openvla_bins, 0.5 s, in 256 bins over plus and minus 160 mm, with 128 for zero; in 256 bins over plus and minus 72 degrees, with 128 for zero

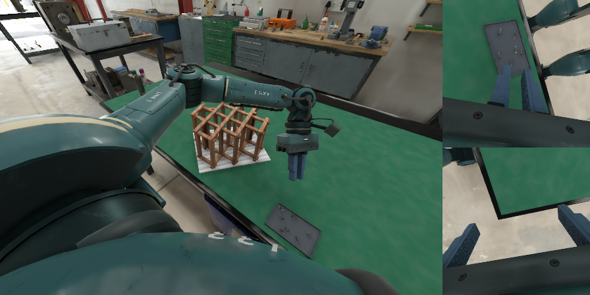R 460 193 203, 0 71 70, 65 -53 54, 110. L 214 80 466, 3 99 15, -92 9 -38, 16. Base. Head 41 45. Camera 551, 0 -71 -71

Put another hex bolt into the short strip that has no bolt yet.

128 128 128 128 128 128 254 156 204 150 111 150 116 37 128 128 128 128 128
